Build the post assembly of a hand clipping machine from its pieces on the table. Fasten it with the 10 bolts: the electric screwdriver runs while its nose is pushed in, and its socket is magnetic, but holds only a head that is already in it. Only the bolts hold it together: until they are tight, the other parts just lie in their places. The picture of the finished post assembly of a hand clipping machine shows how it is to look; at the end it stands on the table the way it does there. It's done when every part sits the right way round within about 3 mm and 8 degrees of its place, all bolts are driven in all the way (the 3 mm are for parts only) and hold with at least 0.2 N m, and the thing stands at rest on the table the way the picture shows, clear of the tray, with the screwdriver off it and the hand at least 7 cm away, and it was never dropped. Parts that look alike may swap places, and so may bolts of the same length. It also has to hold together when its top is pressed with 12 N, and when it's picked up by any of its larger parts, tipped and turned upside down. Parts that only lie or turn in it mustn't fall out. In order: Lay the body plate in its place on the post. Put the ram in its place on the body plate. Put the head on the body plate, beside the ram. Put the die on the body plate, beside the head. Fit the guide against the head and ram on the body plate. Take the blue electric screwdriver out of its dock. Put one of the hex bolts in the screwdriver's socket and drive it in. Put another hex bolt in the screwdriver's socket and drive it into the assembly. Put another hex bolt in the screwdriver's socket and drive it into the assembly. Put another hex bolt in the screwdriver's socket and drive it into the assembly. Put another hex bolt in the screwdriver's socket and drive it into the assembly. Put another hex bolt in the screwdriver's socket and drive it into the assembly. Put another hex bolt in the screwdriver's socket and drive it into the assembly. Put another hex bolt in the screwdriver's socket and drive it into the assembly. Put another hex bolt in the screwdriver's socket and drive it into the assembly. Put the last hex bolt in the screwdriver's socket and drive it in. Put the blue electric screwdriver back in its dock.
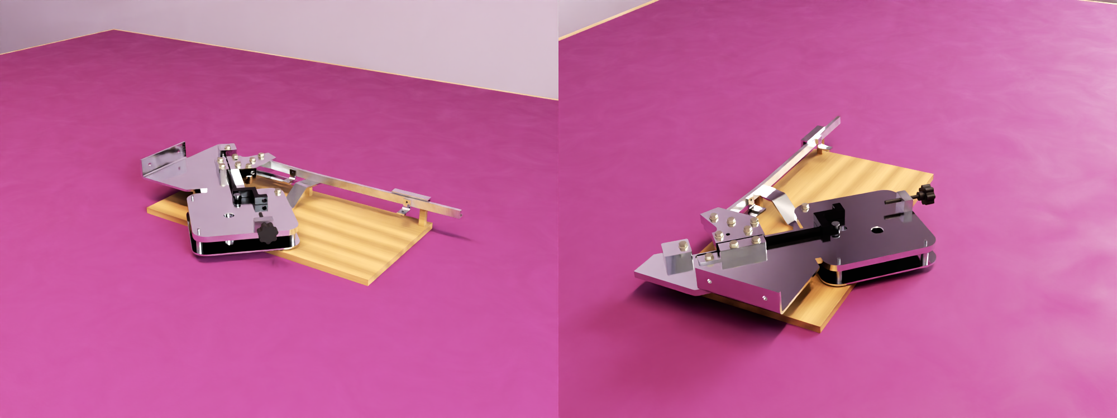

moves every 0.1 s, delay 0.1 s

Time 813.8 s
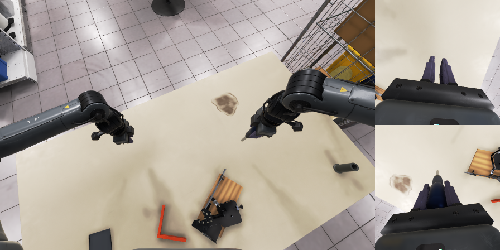C569 R567648300503600504485504401035e621554261 L428675299495600498483501598017e374583260 E500569

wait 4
R500497500 L500498500
R500491500e500493500 L500492500e500493500
R500483500e500484500 L500484500e500484500
R500478501e500477501 L500479501e501477500
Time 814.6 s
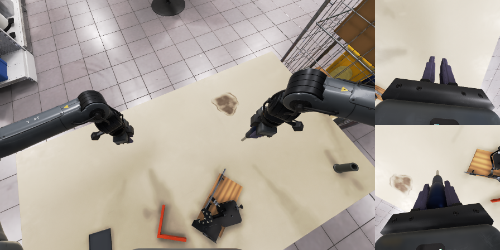C569 R567647300503600504485504401035e622554261 L428675299495600498483501598017e374582260 E500569

R500476501e500476501 L500478501e501476500
R500479500e500479500 L501479500e501479500
R500486500 L501486500
R501494500 L500495500
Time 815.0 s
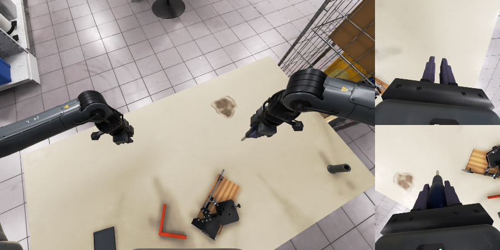C569 R567648300503600504485504401035e621554261 L428675299495600498483501598017e374583260 E500569

hold
hold
hold
hold
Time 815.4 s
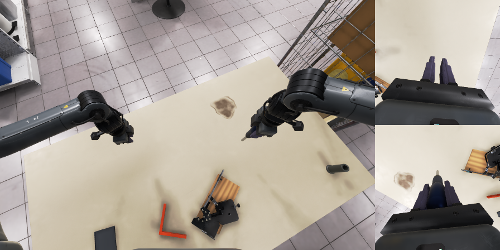C569 R567647300503600504485504401035e622554261 L428674299495600498483501598017e374582260 E500569

hold
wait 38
R503499501
R509500503500502500500
R519501506500504500500e507499492
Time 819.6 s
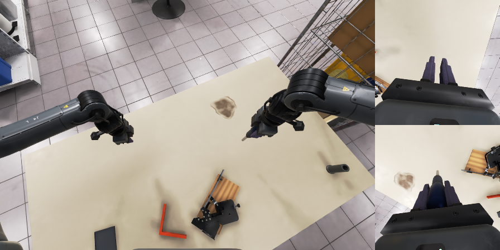C569 R568647301503600504484504401035e622554261 L428674299495600498483501598017e374582260 E500569

R530503510500505500500
R538504514500506500500
R543505514500508500500
R545504514500508500500
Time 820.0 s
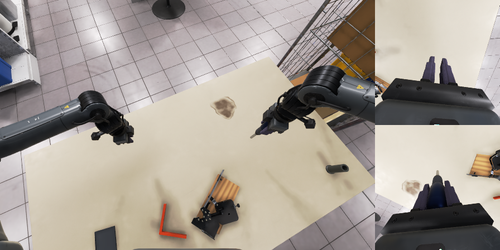C569 R582650305503600503476503403035e626555256 L428675299495600498483501598017e374583260 E500569

R545505514500508500500e508501488
R544505515500508500500
R544504516501507499500
R544505515501507499500
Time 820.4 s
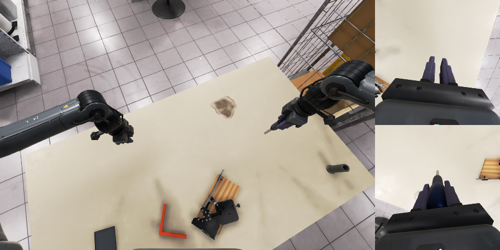C569 R602651311503600502464503407035e630556251 L428674299495600498483501598017e374582260 E500569

R544507514500508500500
R545506512500508500500e499502502
R546504510500508499500
R546502505500508499500
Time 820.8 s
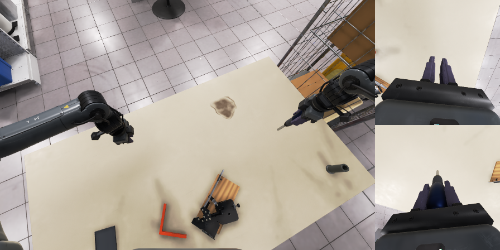C569 R622655317503600502454503411035e631559250 L428675299495600498483501598017e374583260 E500569

R546501497500508500500
R545498489500508500500
R544497482500508499500
R541498477500507499500
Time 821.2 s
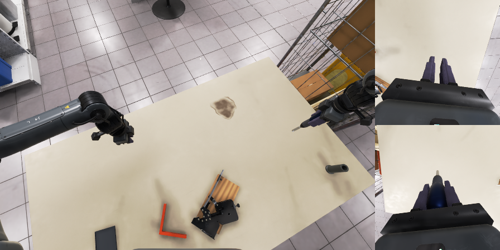C569 R642656314503600501443503418035e632561248 L428675299495600498483501598017e374583260 E500569

R537500474500506500500
R535500472500506500500
R535499470500507500500
R536499469500507500500
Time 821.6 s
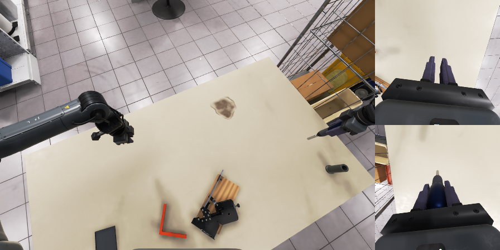C569 R658656302504600501435503424035e637562238 L428675299495600498483501598017e374583260 E500569

R537499469499507499500
R537499470499506499500
R536499472500506500500
R536499472500507500500
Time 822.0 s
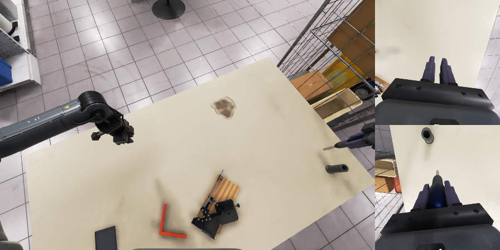C569 R674656288504600500428503431035e641564229 L428675299495600498483501598017e374583260 E500569

R537499471500507500500
R535498473500506500500
R533498475499505499500
R527498481500504499500
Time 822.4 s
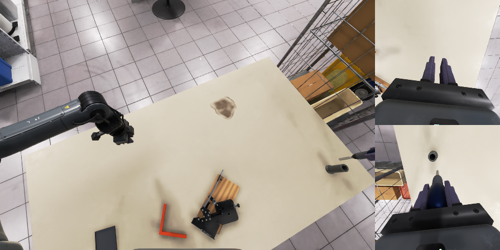C569 R690656276504600500421503438035e642565225 L428675299495600498483501598017e374583260 E500569

R518498487500503499500
R510498492
R503498497500501500500
hold
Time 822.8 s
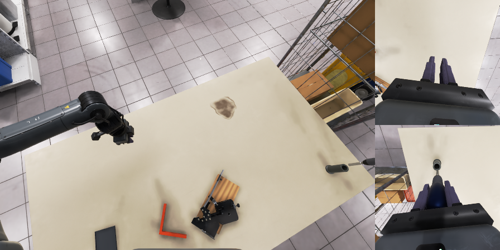C569 R697656271505600499419503441035e641566226 L428675299495600498483501598017e374583260 E500569

hold
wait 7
R502502498
R504506496
R506515493
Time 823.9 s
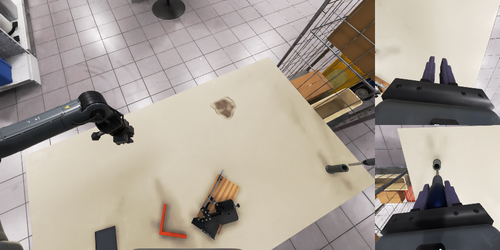C569 R697656270504600499419503442035e641566226 L428675299495600498483501598017e374583260 E500569

R507524493
R505530495
R502531498
R501531499
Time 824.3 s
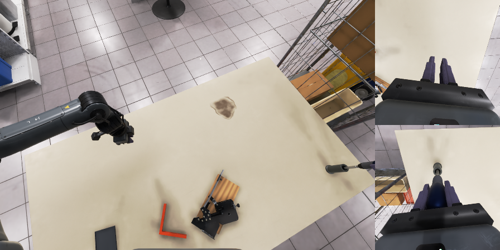C569 R699666268504600499419503442035e641570229 L428675299495600498483501598017e374583260 E500569

R500531500
R500526500
R500519500
R501513501
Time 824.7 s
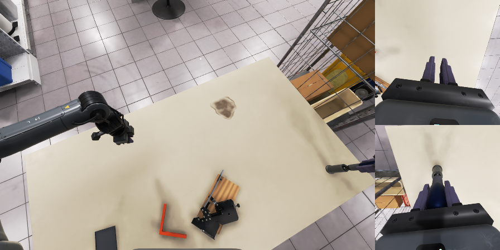C569 R699680267504600499419503442035e638577233 L428675299495600498483501598017e374583260 E500569

R501509501
R500505501
R501501500500500500525
R501500500
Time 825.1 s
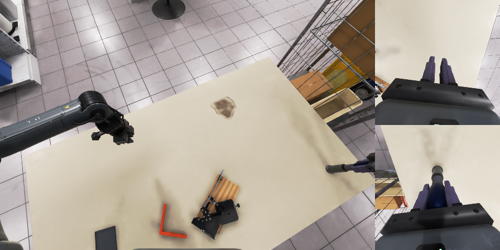C569 R699685268504600500419503442035e637581235 L428675300495600498483501598017e374583260 E500569

hold
hold
hold
hold
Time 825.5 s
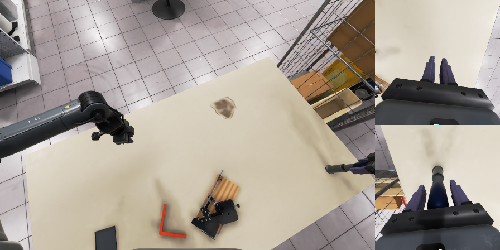C569 R699685268504600499419503442060e637581235 L428675300495600498483501598017e374583260 E500569

hold
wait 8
R500495499
R500489499500500500504
R501480500
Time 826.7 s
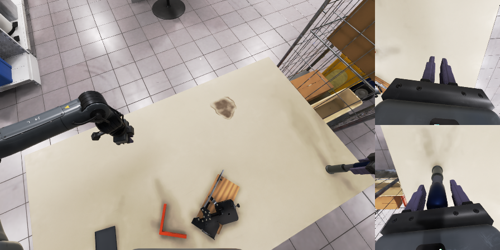C569 R699683268504600499419503442060e637580235 L428675300495600498483501598017e374583260 E500569

R501472500
R501465500
R500463500
R499465500
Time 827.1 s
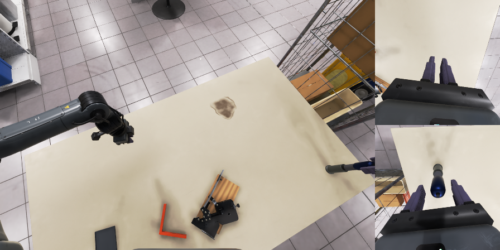C569 R699670268505600500419503442064e640573230 L428675300495600498483501598017e374583260 E500569

R498470500
R499478500
R499487500
R499494500
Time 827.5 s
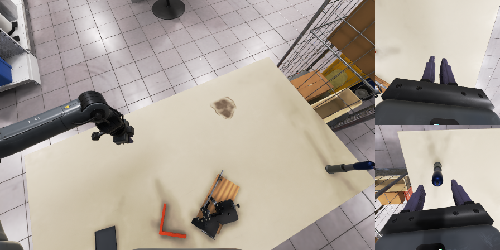C569 R699658268504600499419503442064e641567225 L428675299495600498483501598017e374583260 E500569

hold
hold
hold
hold
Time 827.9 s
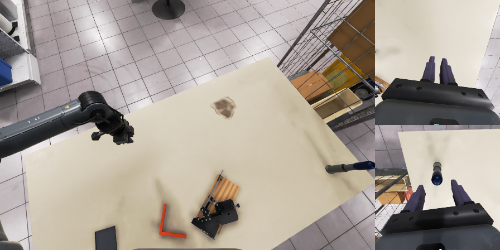C569 R698658268504600499419503442064e642567225 L428675299495600498483501598017e374583260 E500569

hold
hold
hold
hold
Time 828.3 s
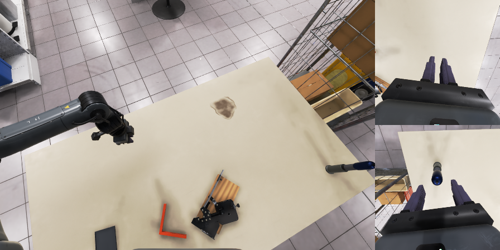C569 R698658268504600499419503442064e641567225 L428675299495600498483501598017e374583260 E500569

done
